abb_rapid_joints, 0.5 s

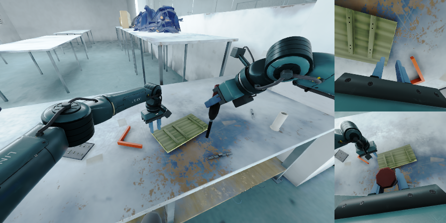R joints 102 66 -79 127 -98 73 40, 460 -197 1065, 59 27 -76, 42 -91 0, 30. L joints 87 -5 -101 37 -83 81 -109, 593 2 843, 0 -1 -100, -49 87 0, 30. Torso joints 334. Base. Camera 117 -9 1279, 82 -8 -57, -10 -99 0
T_ROB_R: MoveAbsJ [101.6,65.6,-78.7,126.5,-97.9,72.9,39.5], vmax, fine, tool0;
T_ROB_R: g_MoveTo 29.6;
T_ROB_L: MoveAbsJ [87.5,-4.6,-100.8,37.3,-83.0,81.5,-109.0], vmax, fine, tool0;
T_ROB_L: g_MoveTo 30.2;
Set_torso [334.0];
Set_base [0.0,0.0,0.0];

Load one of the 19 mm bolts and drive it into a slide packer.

T_ROB_R: MoveAbsJ [101.7,65.7,-78.6,126.5,-97.8,72.9,39.4], vmax, fine, tool0;
T_ROB_R: g_MoveTo 0.2;
T_ROB_L: MoveAbsJ [87.5,-4.6,-100.8,37.2,-83.1,81.5,-108.9], vmax, fine, tool0;
Set_base [-12.2,50.4,0.0];
